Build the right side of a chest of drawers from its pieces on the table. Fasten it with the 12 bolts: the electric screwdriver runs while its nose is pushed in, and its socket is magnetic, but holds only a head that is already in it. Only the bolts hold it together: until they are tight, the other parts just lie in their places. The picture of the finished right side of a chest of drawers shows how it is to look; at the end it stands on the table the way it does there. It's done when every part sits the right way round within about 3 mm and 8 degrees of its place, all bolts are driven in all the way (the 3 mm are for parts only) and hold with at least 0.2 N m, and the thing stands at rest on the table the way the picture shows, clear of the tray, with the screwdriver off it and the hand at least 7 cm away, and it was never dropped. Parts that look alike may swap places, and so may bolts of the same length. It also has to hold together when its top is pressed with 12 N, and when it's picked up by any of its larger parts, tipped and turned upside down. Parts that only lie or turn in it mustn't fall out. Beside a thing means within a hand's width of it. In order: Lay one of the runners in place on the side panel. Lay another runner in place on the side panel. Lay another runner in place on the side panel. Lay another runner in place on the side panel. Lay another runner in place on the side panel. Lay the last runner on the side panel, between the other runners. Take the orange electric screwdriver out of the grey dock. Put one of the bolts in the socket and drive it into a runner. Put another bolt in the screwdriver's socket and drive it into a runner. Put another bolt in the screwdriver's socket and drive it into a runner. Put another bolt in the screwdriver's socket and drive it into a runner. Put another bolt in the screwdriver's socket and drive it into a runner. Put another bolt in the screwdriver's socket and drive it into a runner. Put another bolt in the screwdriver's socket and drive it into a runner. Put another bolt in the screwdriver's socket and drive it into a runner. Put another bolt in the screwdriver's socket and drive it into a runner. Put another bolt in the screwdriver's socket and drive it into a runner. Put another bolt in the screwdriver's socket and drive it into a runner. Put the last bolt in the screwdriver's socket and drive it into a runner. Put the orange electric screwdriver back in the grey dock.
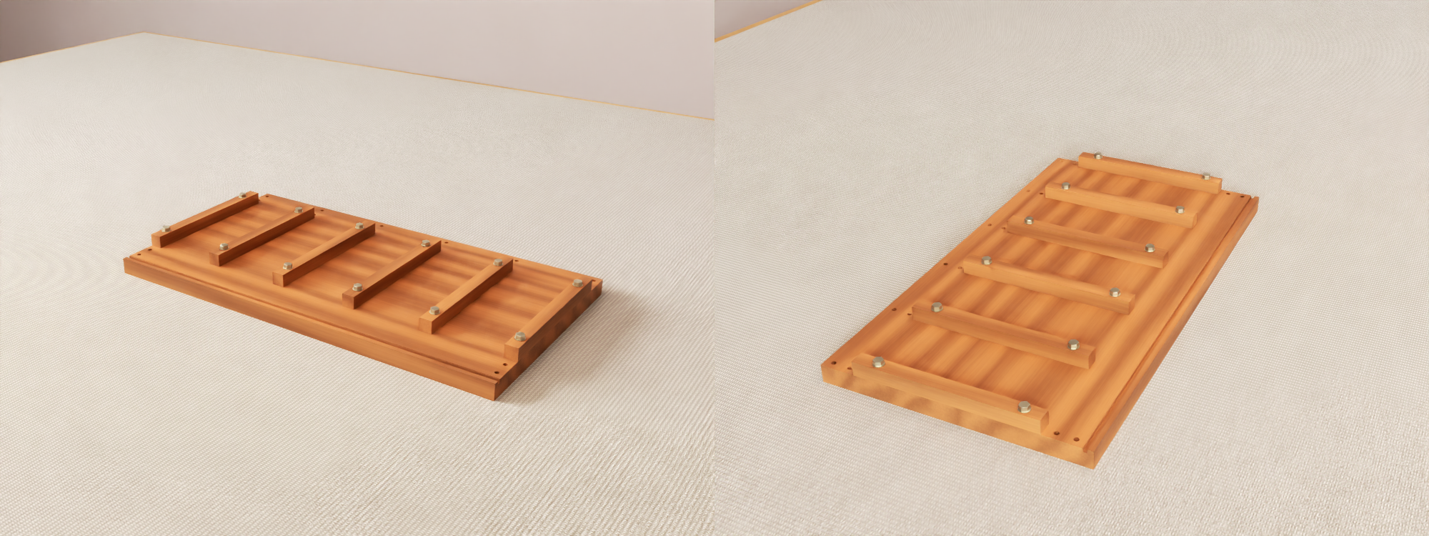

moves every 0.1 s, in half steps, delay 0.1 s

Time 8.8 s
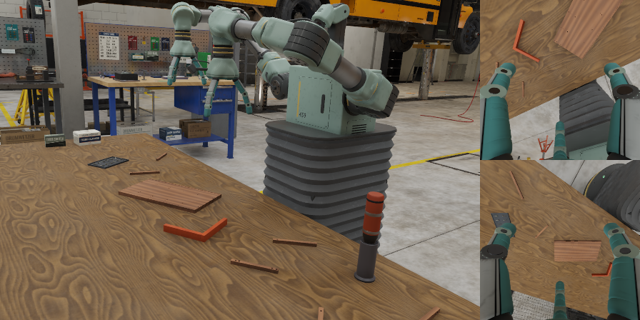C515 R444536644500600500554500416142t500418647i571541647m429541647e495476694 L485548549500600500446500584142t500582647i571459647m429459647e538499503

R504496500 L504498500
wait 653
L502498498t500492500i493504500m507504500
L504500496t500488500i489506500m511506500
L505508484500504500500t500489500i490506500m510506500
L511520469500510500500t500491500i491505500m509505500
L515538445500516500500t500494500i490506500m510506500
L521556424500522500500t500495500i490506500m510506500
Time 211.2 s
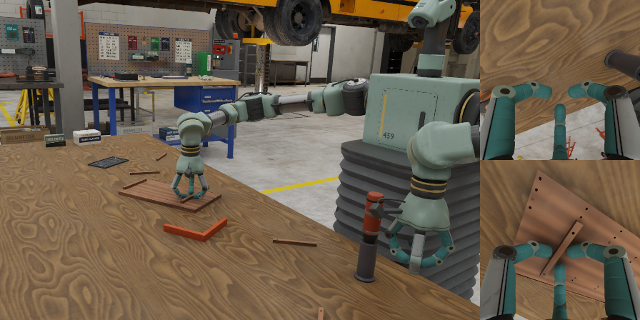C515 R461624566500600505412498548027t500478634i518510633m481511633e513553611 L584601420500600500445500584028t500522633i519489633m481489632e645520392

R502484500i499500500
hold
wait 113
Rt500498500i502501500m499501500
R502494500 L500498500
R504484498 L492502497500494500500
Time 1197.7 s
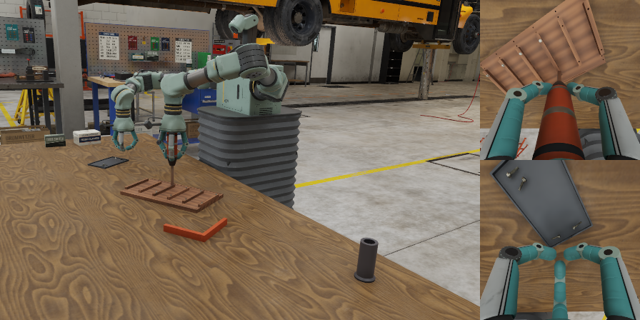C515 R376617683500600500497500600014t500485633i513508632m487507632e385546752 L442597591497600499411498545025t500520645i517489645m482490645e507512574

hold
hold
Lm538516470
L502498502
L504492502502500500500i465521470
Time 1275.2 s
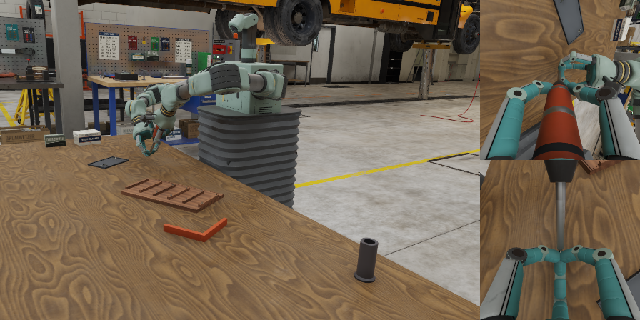C515 R406618673537574444407533484000t500492632i507504632m494504632e393565776 L417593657462576553422443526025t500521645i518490645m482489645e488527579

L502498502491520515500
L504498502486530523500
L504498500481538528500
Rm505497497 L504500500479542530500
Ri495496496 L502500500479544532500
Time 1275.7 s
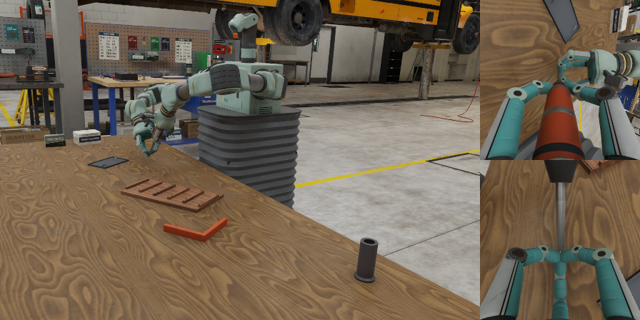C515 R406618674537574444407533484000t500493632i506505632m494504632e393565776 L417593657462575554432438539025t500521645i517490645m482489645e488527579

Rt500504497m506496496 L502498500479542530500
L502498500484536525500
Rm505497496 L502498502495508506500
L502498502511476485500
Ri494496495m506496496 L502498502523450466500e496500504
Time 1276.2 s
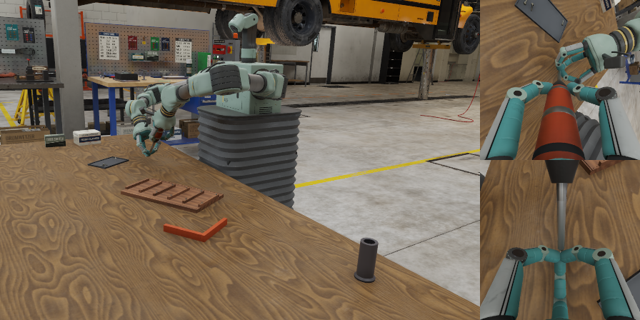C515 R406618673537574444407533484000t500492632i506504632m493504632e393565776 L417594657462575554456434561025t500521645i517490645m482489645e488527579

Rt500505497m507496495 L502496502530436454500
L502496502532434453500
L502496502530436454500
Ri494495495 L502496502526442460500
L502496502523448464500
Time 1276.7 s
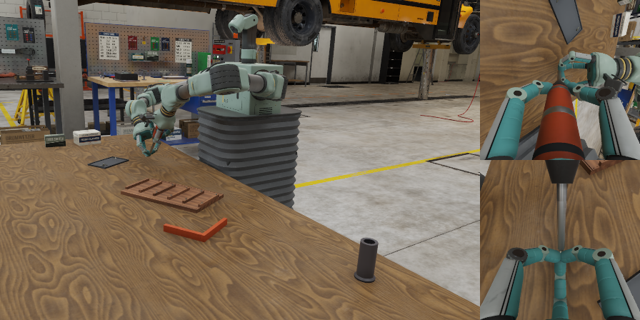C515 R406618673537574444407533483000t500493632i506505632m493504632e393566776 L417594657462576554426441531025t500521645i518490645m482489645e488527579

L502496502523452468500
L502498502521454470500i463519470
Rt500503498i495496496m505497497 L502498502519460472500e496500504
Ri496496497m504497497 L502496500516464475500
L502496500512476483500
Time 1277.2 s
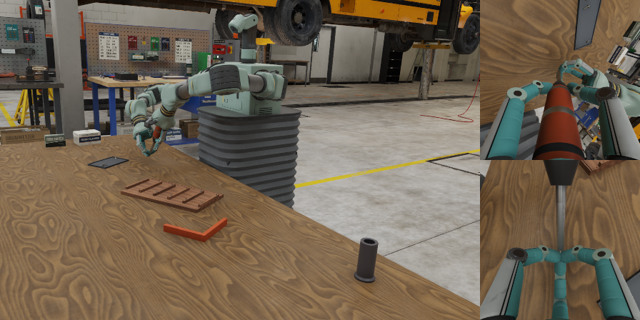C515 R406618673537574444407533483000t500493632i506505632m494504632e393566776 L416594657462576552409460492025t500521645i517490645m482489645e487527580

hold
L504494498
L506492499
L506490497
L506488497
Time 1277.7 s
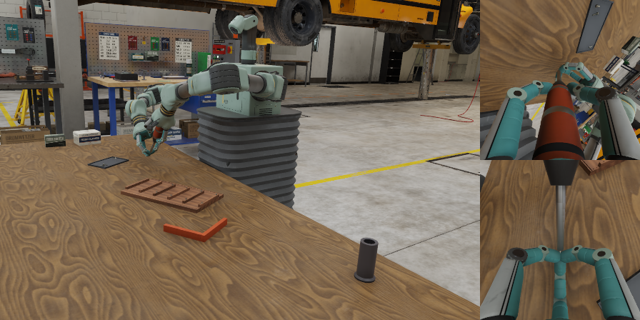C515 R406618673537574444407533483000t500493632i506505632m494504632e393566776 L416593657463577552407468480025t500521645i517490645m482489645e487527580

hold
hold
L504494498
hold
hold
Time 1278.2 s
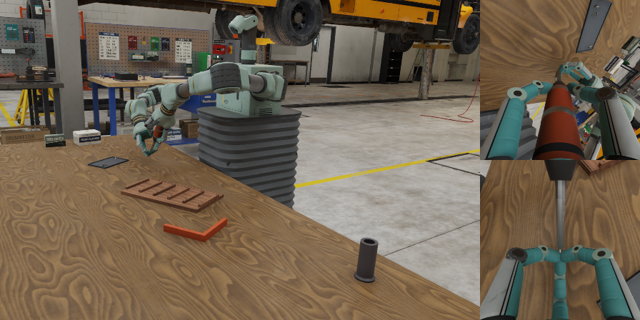C515 R406618673537574444407533483000t500492632i507504633m494504632e393566776 L417593657463577552407468480025t500521645i517490645m482489645e488526579

hold
hold
hold
hold
hold
hold
hold
hold
Ri495497496
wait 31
Lt501475485
Lt501475485
Lt501475485
Lt501475485
Lt501475485
Lt501475485
Lt501475485
Lt501475485
Lt501475485
Lt501475485
Lt501475485
Lt501475485
Lt501475485
Lt501475485
Lt501475485
Lt501475485
Ri495498496 Lt501475485
Lt501475485
Lt501475485
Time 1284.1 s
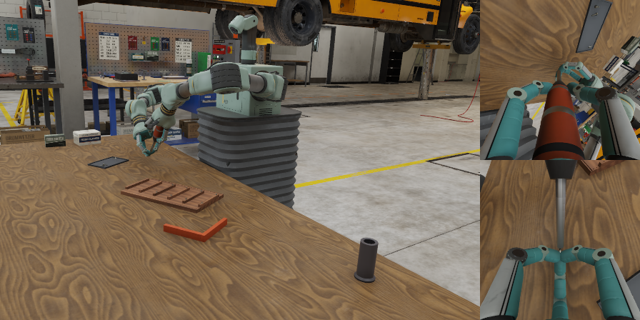C515 R406618673537574444407533483000t500492632i506504632m494504632e393566776 L417593656463577552407468480025t500521645i517490645m482489645e488526579

Lt501475485
Ri496497497 Lt501475485
Lt501475485
Lt501475485
Lt501475485
Lt501475485
Lt501475485
Lt501475485
Lt501475485
Lt501475485
Lt501475485
Lt501475485
Lt501475485
Lt501475485
Lt501475485
Lt501475485
Lt501475485
Lt501475485
Lt501475485
Lt501475485
Lt501475485
Lt501475485
Lt501475485
Lt501475485
Lt501475485
Lt501475485
Lt501475485
Lt501475485
Lt501475485
Lt501475485
Lt501475485
Rm504498498 Lt501475485
Rt500501499i498499499m502499499 Lt501475485
Rt500499500i501500500m499500500 L502494500t501475485
Rt500498500i502501500m498501500 Lt501475485
Rt500496500i504502500m496502500 Lt501475485
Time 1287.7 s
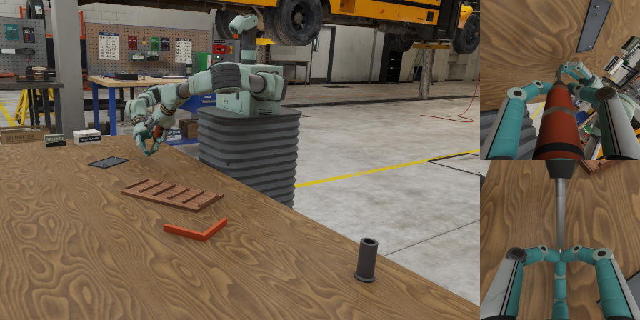C515 R406618673537574444407533483000t500492632i507504633m493504632e393566776 L417593656463577552407468480025t500521645i517490645m482489645e488526579

Lt501475485
Lt501475485i464520470
R502498498t500499500 Lt501475485
Rt500497500i502501500m498501500
Ri502501500m497502500
Ri502501500 L504494498
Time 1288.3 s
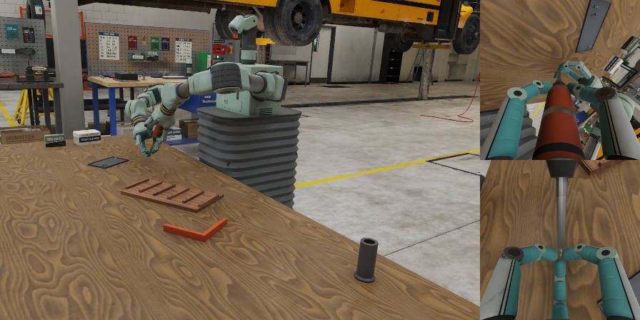C515 R406618673537574444407533483008t500488632i511506633m490506632e393566776 L417592656462576552407468480025t500521645i518490645m482490645e488526579

L508488495
L511482489
L513476471496502500500
L512472453490504499500
R502498502 L510472427480510498500
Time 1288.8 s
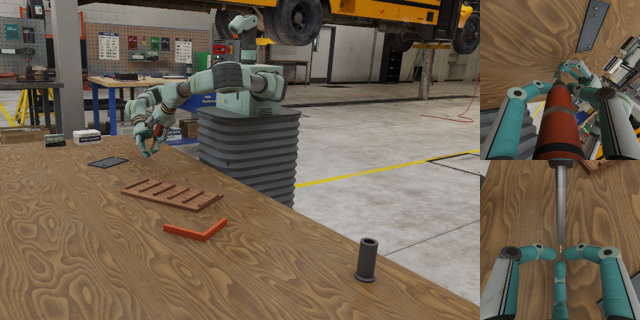C515 R406618673537574444407533483014t500485633i513508633m487508632e393566775 L418591655463577552407468480025t500521645i518490645m482490645e490526578

R502500502 L508474402472516496500
R495504508502502500500 L506478384466522493500
R487508511506502501500 L505478372462524493500
R466508521516506505500 L503480368461526491500
R443504527527510508500 L502480366461526491500
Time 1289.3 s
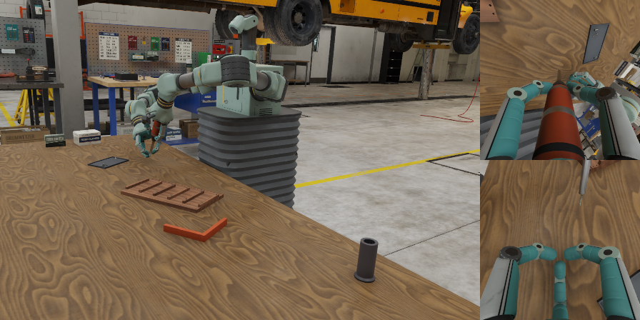C515 R405619674536575445407534484014t500485633i513508633m487508632e393566776 L419587636470586542405468496025t500521645i518490645m482489645e496520577

R417494533541516516500 L502480366461528489500t501475485e495458514
R395482535554522521500 L502482364461528487500
R380472536562526525500 L500482363463530487500t501475485
R374470537564530528500 L500482363463530485500t501475485
R376472537562532529500 L502484366463530485500t501475485
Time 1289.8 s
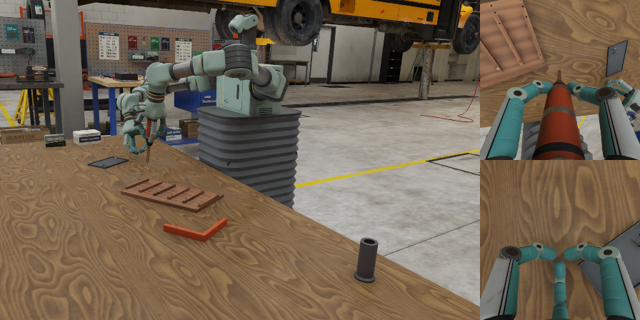C515 R389619680524590463404526502014t500485633i513508633m487508632e389557770 L419585609482596523405477520025t500521645i518490645m482490645e496512578

R385478534558530529500 L501484368465528483500t501475485
R407488530548524526500 L502492384469526485500t501475485i463519470
R432500522536518521500 L505504402473522486500t501475485
R459506512 L504518434481516490500t501475485
R479506506511506507500 L503528462t501475485
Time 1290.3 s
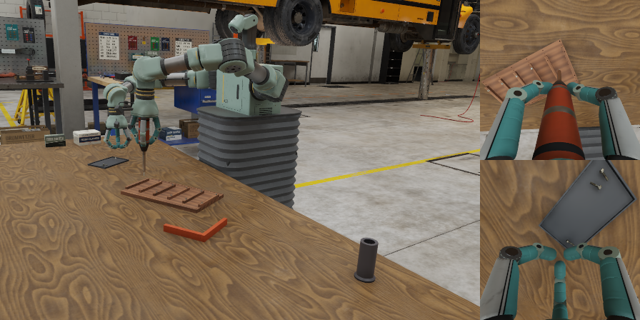C515 R367616687503600495403504526014t500485633i513508633m487508632e385545757 L419584584495600505409493541025t500521645i518490645m482490645e492509582

L503526484t501475485
L503518494t501475485
L502508498t501475485
Lt501475485
Lt501475485
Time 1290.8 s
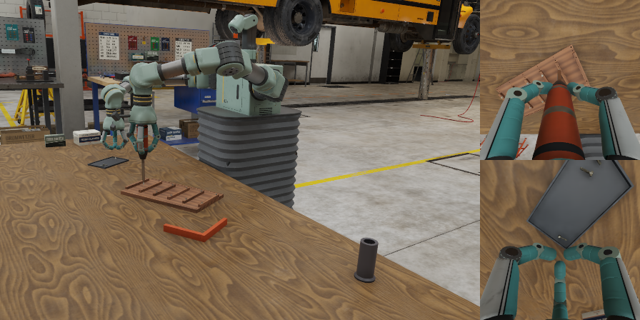C515 R364617688500600500404500528014t500485633i513508633m487508632e385544754 L419589579498600500411498545025t500521645i517490645m482490645e490511582

Lt501475485
Lt501475485
Lt501475485
Lt501475485
Lt501475485
Lt501475485
Lt501475485
Lt501475485
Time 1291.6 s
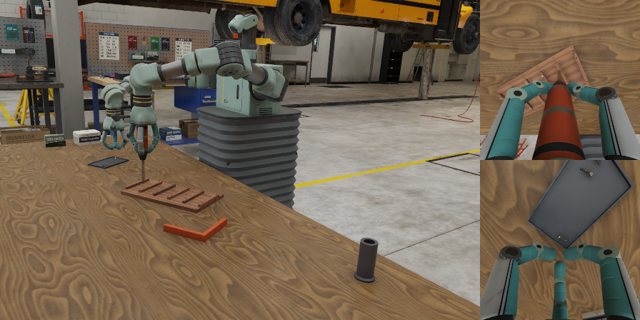C515 R364617688500600500404500528014t500485633i513508633m487508632e385544754 L419589579498600500411498545025t500521645i517490645m482490645e490511582

Lt501475485
Lt501475485
Lt501475485
Lt501475485
Lt501475485
Lt501475485
Lt501475485
Lt501475485
Lt501475485
Lt501475485
Lt501475485
